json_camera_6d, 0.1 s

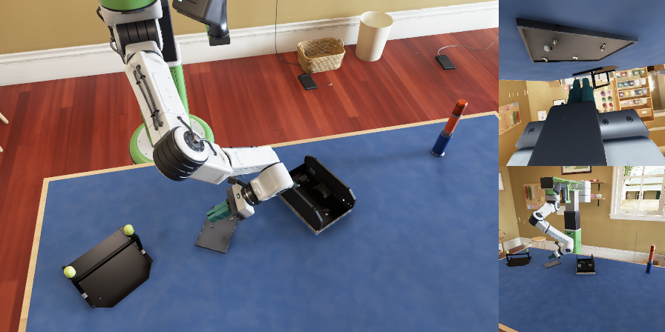R -108 149 1189, -83 49 27, 23 74 -63, 5. Base. Camera 1819, 0 -66 -75
{"arm": {"position": [-0.108, 0.149, 1.189], "rotation": [0.510, 0.459, 0.727, 0.228, 0.743, -0.629], "gripper": 0.005}, "base": [0.000, 0.000, 0.000]}

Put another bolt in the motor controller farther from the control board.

{"arm": {"position": [-0.075, 0.114, 1.172], "rotation": [0.605, 0.341, 0.719, 0.290, 0.747, -0.598], "gripper": 0.000}, "base": [0.000, 0.000, 0.000]}
